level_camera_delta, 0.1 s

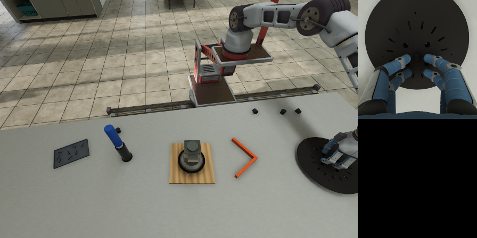R 588 620 280, 0 100 0, -55 0 -84, 26, tips 18 -21 147, 18 21 146, -18 21 146, -18 -21 147. Base. Camera 672, -2 78 62, 100 3 0

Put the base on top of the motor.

R500511501500499500501t500500500i500499500m500499500r500500500 B500500500
